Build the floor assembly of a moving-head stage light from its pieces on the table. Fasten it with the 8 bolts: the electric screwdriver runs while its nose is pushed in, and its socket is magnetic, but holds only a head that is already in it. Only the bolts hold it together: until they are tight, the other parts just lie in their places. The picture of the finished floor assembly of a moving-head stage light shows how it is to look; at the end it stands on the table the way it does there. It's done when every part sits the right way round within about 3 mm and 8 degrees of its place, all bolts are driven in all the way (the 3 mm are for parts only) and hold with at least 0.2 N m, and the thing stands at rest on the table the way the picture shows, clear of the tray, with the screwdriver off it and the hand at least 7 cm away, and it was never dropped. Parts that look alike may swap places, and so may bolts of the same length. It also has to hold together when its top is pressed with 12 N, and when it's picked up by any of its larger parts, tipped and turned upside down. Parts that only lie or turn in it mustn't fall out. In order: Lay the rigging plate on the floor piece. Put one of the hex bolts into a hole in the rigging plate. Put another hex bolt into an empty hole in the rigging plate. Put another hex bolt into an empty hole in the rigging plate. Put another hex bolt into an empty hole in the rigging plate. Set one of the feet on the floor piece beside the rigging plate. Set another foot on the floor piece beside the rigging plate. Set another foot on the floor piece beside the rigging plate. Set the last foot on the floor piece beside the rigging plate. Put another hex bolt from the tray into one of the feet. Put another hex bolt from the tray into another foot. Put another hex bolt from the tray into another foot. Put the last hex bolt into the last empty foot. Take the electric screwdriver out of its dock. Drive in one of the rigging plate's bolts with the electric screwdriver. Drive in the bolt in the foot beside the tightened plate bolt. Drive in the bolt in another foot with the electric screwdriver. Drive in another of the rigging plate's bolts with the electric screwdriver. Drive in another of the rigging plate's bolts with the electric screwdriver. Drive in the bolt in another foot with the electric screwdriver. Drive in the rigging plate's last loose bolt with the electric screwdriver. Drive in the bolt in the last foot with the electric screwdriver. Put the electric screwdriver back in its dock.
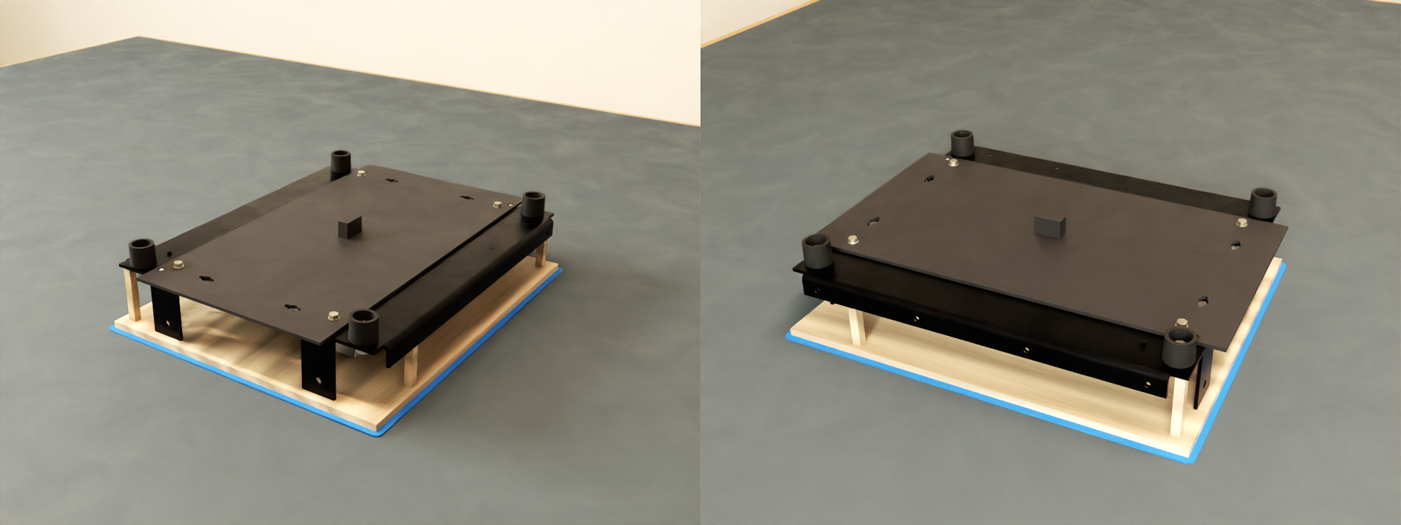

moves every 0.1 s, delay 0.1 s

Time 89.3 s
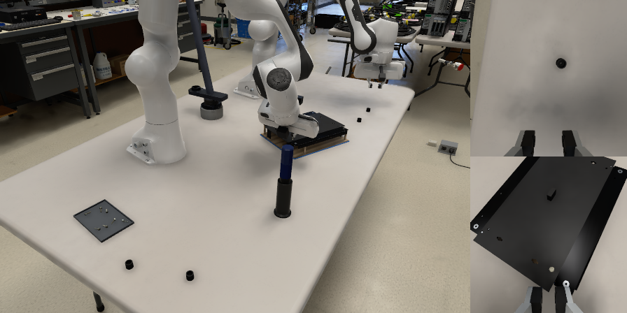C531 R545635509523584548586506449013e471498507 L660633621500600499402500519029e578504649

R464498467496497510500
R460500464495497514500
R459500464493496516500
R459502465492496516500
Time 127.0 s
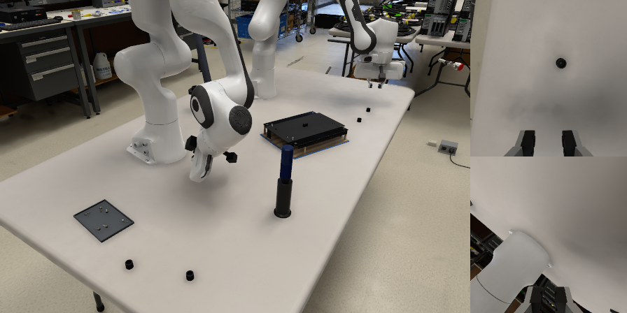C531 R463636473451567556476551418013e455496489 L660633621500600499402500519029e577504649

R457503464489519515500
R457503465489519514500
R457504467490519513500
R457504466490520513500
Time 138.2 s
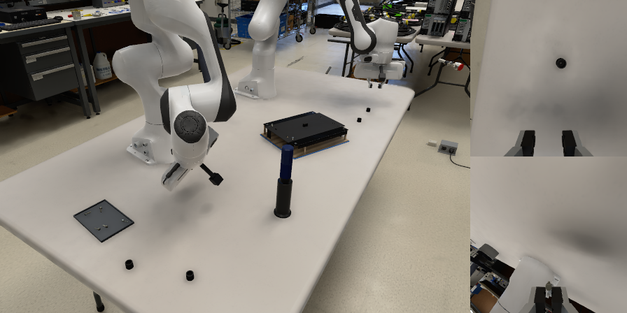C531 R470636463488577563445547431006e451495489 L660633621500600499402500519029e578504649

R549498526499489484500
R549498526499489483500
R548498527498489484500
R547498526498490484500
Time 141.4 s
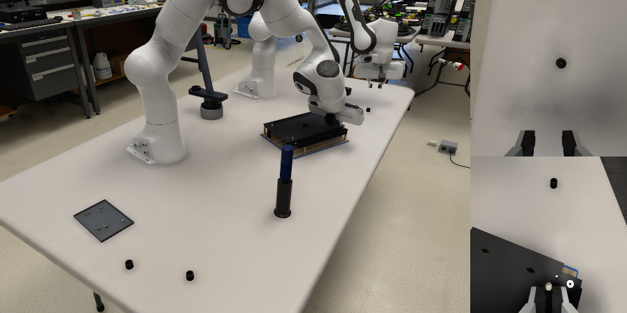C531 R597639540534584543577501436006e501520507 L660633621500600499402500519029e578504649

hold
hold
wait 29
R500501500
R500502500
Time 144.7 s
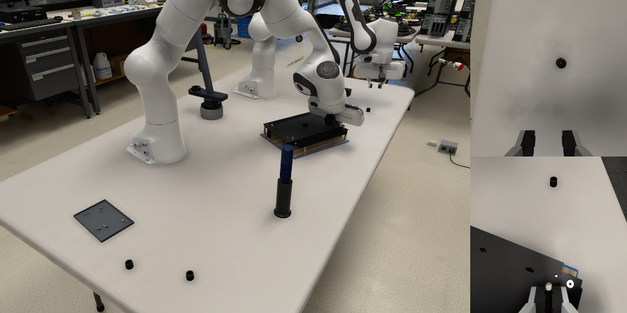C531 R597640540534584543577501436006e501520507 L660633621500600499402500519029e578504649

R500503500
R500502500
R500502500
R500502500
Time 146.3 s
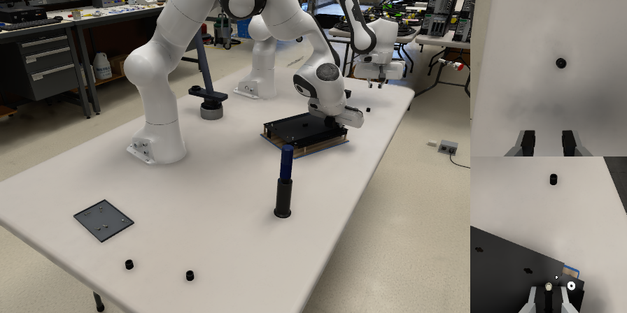C531 R597641540534584543577501436006e501521506 L660633621500600499402500519029e578504649

hold
hold
hold
hold
hold
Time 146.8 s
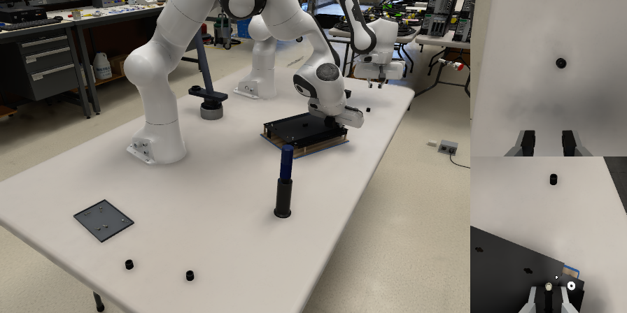C531 R597641540534584543577501436006e501521506 L660633621500600499402500519029e578504649

hold
hold
hold
hold
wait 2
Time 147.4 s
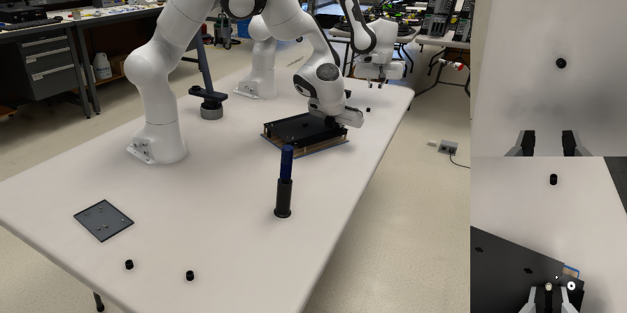C531 R597641540534584543577501436006e501521506 L660633621500600499402500519029e578504649

hold
hold
hold
R500500500
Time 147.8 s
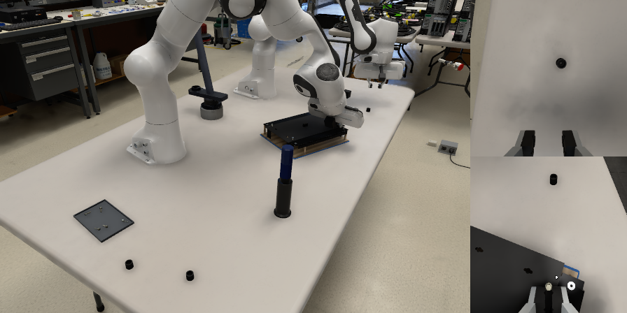C531 R597641540534584543577501436006e501521506 L660633621500600499402500519029e578504649

R500500500500500500515
R500500500500500500507
hold
hold
hold
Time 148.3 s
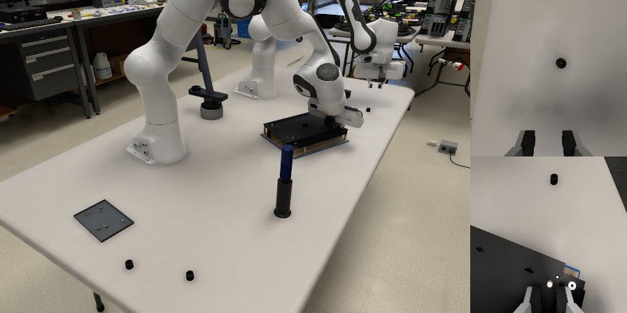C531 R597641540534584543577501436013e501521506 L660633621500600499402500519029e578504649

hold
hold
hold
hold
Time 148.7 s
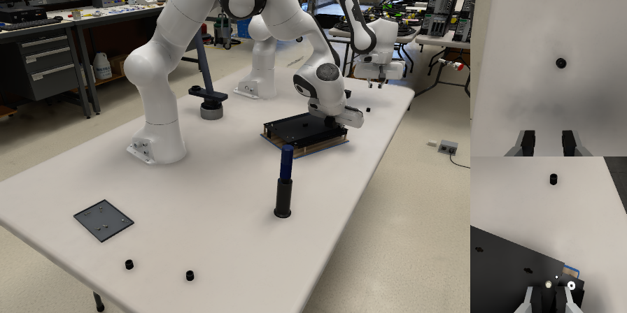C531 R597641540534584543577501436013e501521506 L660633621500600499402500519029e578504649

hold
hold
hold
hold
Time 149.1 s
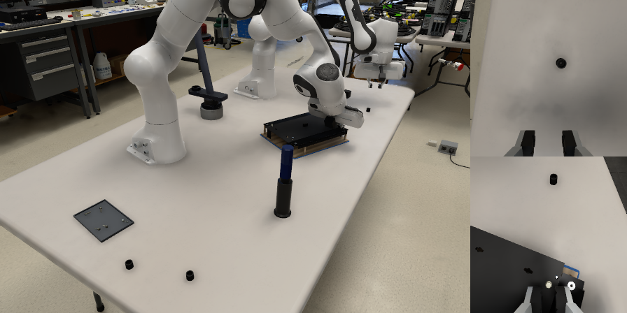C531 R597641540534584543577501436013e501521506 L660633621500600499402500519029e578504649

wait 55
R500499500
R499494500
R498487499
R492484496
R484486491501501501500
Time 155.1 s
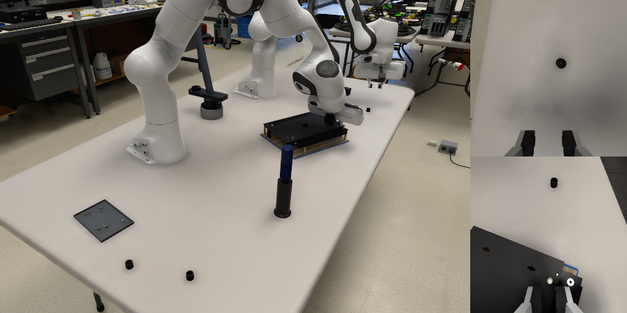C531 R595637540534584543577501436013e499518507 L660633621500600499402500519029e578504649

R474490485503503502500
R467494480506504503500
R459497476509507506500
R454499475512509508500
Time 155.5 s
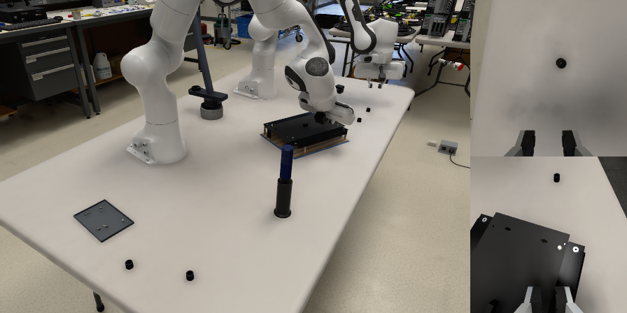C531 R582634532534582546572509431013e490511501 L660633621500600499402500519029e578504649

R452499475515512511500
R452500474517514513500
R452501473517515515500
R451502473517515515500
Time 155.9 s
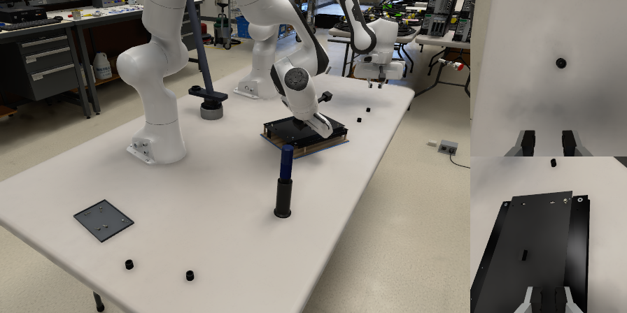C531 R562634522532576557554536424013e479503497 L660633621500600499402500519029e578504649

R451502473517514516500
R452501473516514516500
R452501473515514517500
R452501473515514517500
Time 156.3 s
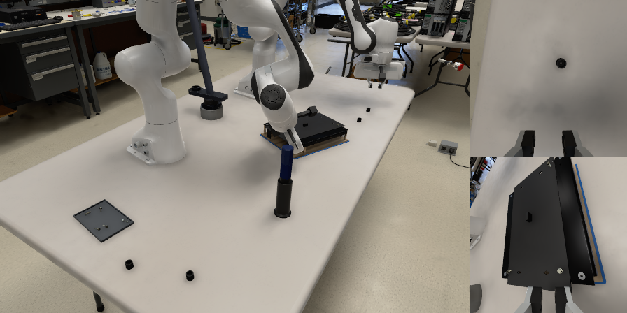C531 R542634511529568567526562426013e470499495 L660633621500600499402500519029e578504649

R452501473514513517500
R452500473513513517500
R452501473512513517500
R451503473512513518500
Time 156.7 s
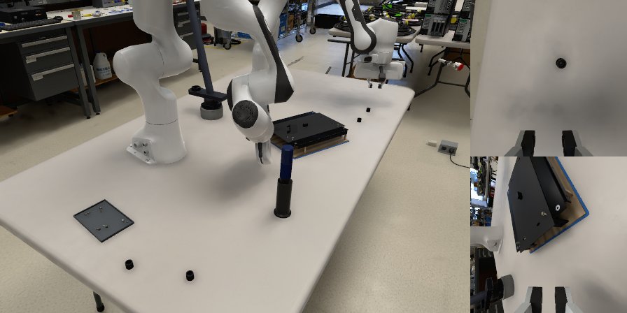C531 R522634500528561574495578437013e463497492 L660633621500600499402500519029e578504649

R452504473511512518500
R453503473511512518500
R453502474510512518500
R453502475509512519500
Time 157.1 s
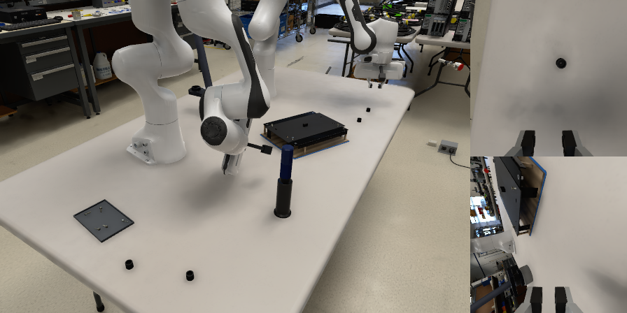C531 R502635489528556578465581454013e458497486 L660633621500600499402500519029e578504649

R453502475508512519500
R453503475508512518500
R452502474508512518500
R451502473507512518500
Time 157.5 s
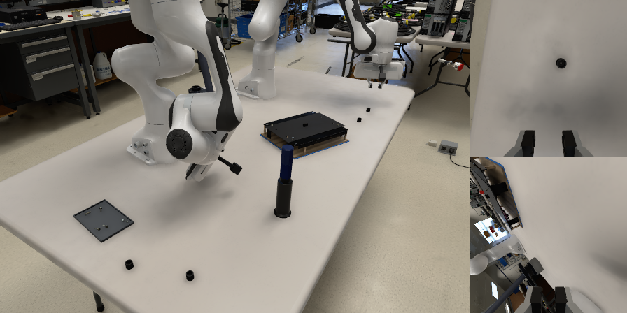C531 R482636479528554579438573472013e452498481 L660633621500600499402500519029e578504649

R451500472506512518500
R451500472506513518500
R452500471506513518500
R452501471505513518500
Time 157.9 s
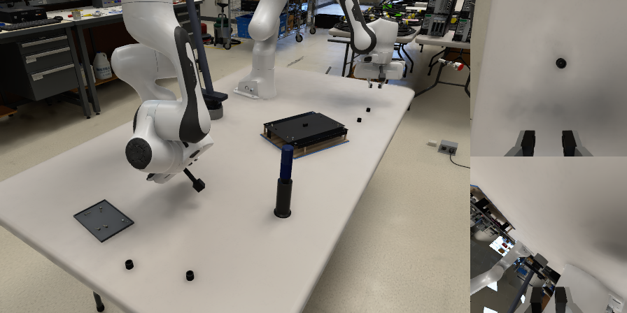C531 R462636467530555578418556492013e445499477 L660633621500600499402500519029e578504649

R452502471504513517500
R452502470504513517500
R452502471504514517500
R452502471503514516500
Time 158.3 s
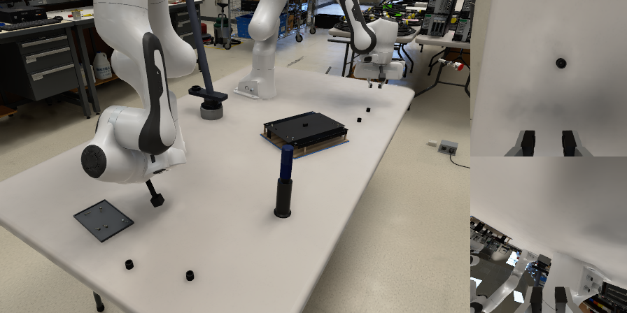C531 R442636455532558575407535513013e441501472 L660633621500600499402500519029e578504649

R452502472503515516500
R451502472503515516500
R451503472502515515500
R452505472501515513500
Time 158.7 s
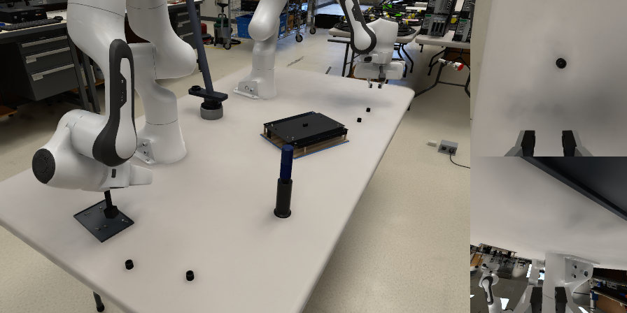C531 R422637444535562570407513535013e436505466 L660633621500600499402500519029e578504649

R454509472501513511500
R455512473500510508500
R463515478500507506500
R470515483500504504500
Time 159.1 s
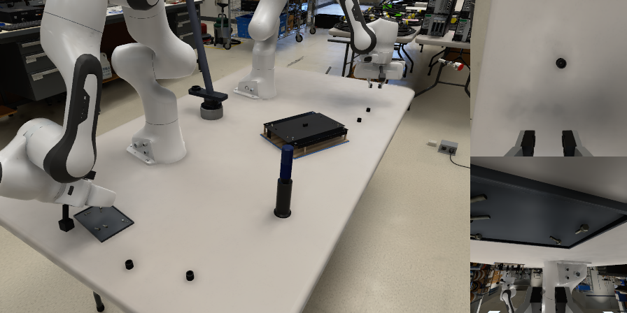C531 R404642433538566565413501549013e432513456 L660633621500600499402500519029e578504649

R481517489500502502500
R488517494
R495516497
R497513499
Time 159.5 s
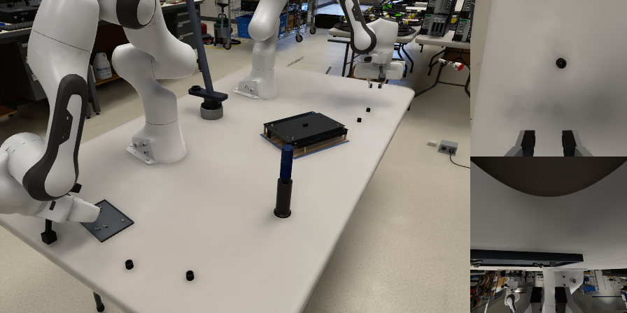C531 R398648430538566564414500551013e430520450 L660633621500600499402500519029e578504649

R499508500
hold
hold
hold
hold
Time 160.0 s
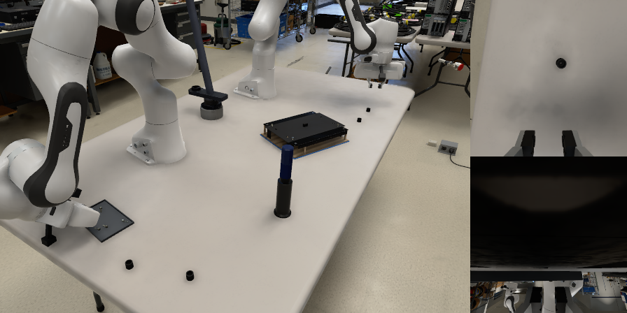C531 R398650430538567564414500551013e430521449 L660633621500600499402500519029e578504649

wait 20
R500502500
R500504500
R500505500
R500504500
R500503500
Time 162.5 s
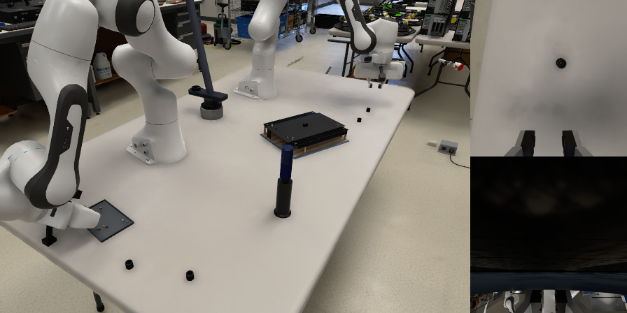C531 R398652430538567564414500551013e430522449 L660633621500600499402500519029e578504649

hold
R500501500
R500500500500500500487
hold
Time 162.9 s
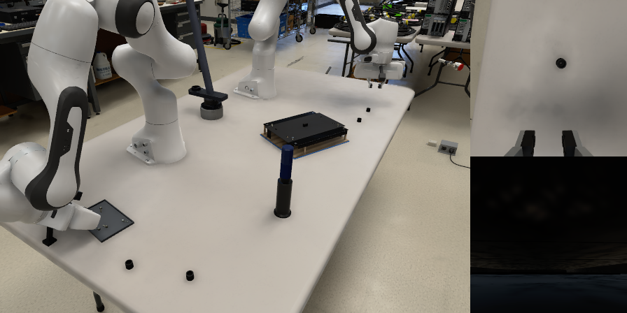C531 R398653430538567564414500551013e430522448 L660633621500600499402500519029e578504649

hold
hold
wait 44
R500497500
R500491501
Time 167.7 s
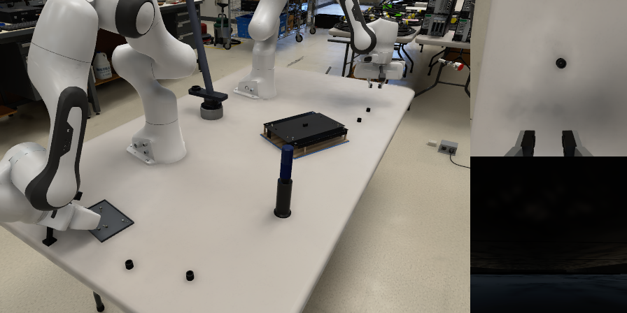C531 R398652430538567564414500551006e430522448 L660633621500600499402500519029e578504649

R502483501
R506479504500499501500
R513477509500498501500
R523477515500497502500
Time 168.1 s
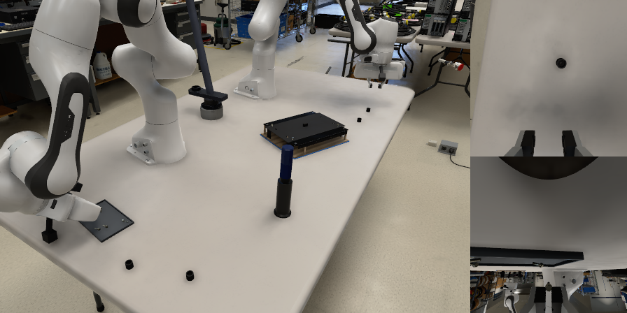C531 R401644432537567564413499550006e432515454 L660633621500600499402500519029e578504649

R532479521500495503500
R540484526501492504500
R543488529501489505500
R544492531500487506500
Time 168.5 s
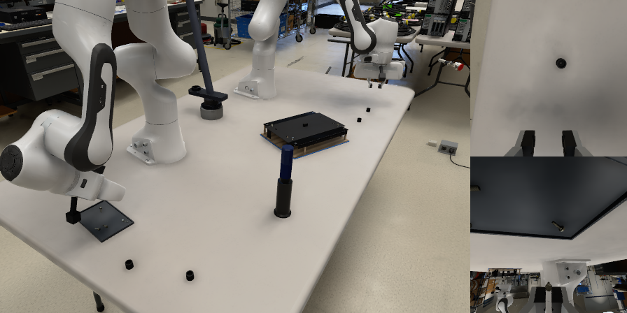C531 R416637442526569568409494541006e438504468 L660633621500600499402500519029e578504649

R544495531500487506500
R544498531500487505500
R543499531500486504500
R543500532500487502500
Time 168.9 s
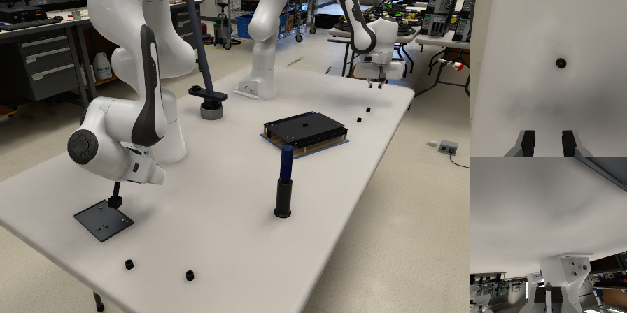C531 R435636455506570571404486522006e442497480 L660633621500600499402500519029e578504649

R542500532500488501500
R543500532499488501500
R543499532499488500500
R542498532499489498500
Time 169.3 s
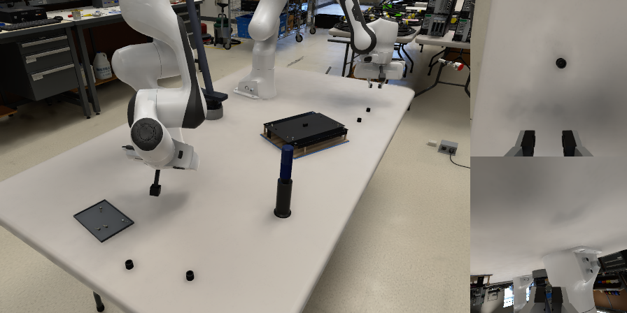C531 R453636468491571570401484504006e445494489 L660633621500600499402500519029e578504649

R542497531499490497500
R543498531498490497500
R543498531498490496500
R542498533498490495500
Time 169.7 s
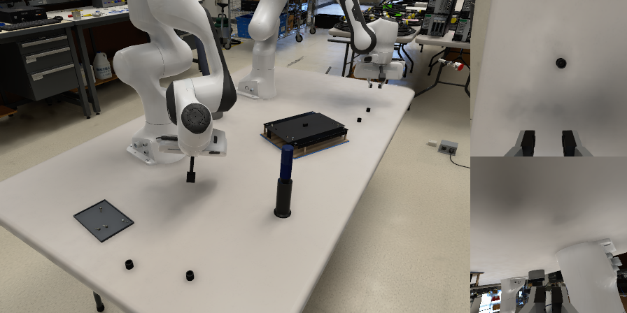C531 R470635482483573566402487489006e448492497 L660633621500600499402500519029e578504649

R542498533497491494500
R543499534496491493500
R544499533496491492500
R543499533495491491500
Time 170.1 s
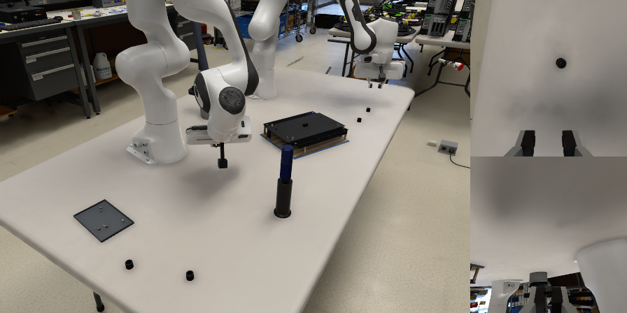C531 R488635496480578559403493475006e451492504 L660633621500600499402500519029e578504649

R542499533494491490500
R543498533493491490500
R544498533493491490500
R544499533492491489500
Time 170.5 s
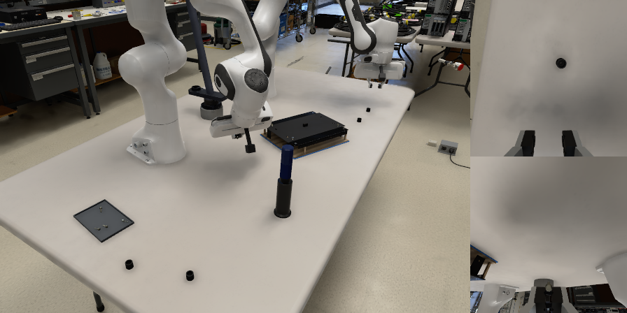C531 R505634509482586548407502462006e454492510 L660633621500600499402500519029e578504649

R543500533491490488500
R542500533490490487500
R543500533489490486500
R543499533488490486500
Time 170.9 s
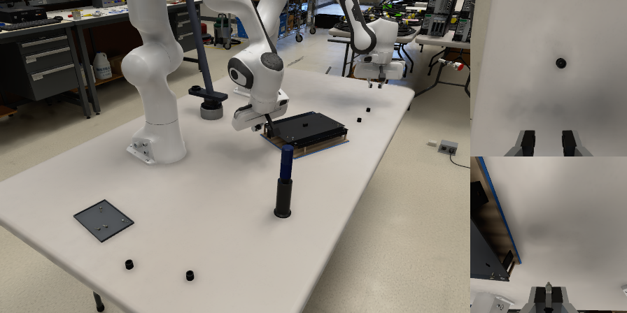C531 R523635523492594532415510448006e459493514 L660633621500600499402500519029e577504649

R543498532487491486500
R540498529487492486500
R536499527488492487500
R531499524490493489500
